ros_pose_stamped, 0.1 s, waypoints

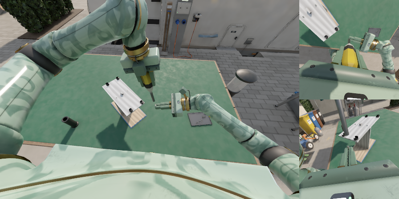R 368 -11 224, 0 94 -33, 100 1 0, 2. L 373 37 393, 1 -21 -98, 1 -98 21, 33. Base. Head 5 57. Camera 112 7 677, 54 5 -84, 9 -100 0
right_pose: {position: {x: 0.3678, y: -0.0107, z: 0.2243}, orientation: {x: -0.574, y: -0.578, z: -0.409, w: 0.411}}
right_gripper: {position: 0.0018}
left_pose: {position: {x: 0.3728, y: 0.0374, z: 0.3932}, orientation: {x: 0.995, y: 0.006, z: 0.003, w: 0.104}}
left_gripper: {position: 0.0327}
base: {forward: 0.0000, left: 0.0000, turn_left: 0.000}
head: {pan: 0.094, tilt: 0.991}

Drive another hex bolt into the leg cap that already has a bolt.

right_pose: {position: {x: 0.3677, y: -0.0108, z: 0.2244}, orientation: {x: -0.575, y: -0.579, z: -0.409, w: 0.408}}
right_gripper: {position: 0.0001}
left_pose: {position: {x: 0.3704, y: 0.0345, z: 0.3852}, orientation: {x: 0.995, y: 0.006, z: 0.003, w: 0.104}}
left_gripper: {position: 0.0000}
base: {forward: 0.0003, left: 0.0004, turn_left: 0.000}
head: {pan: 0.100, tilt: 0.991}
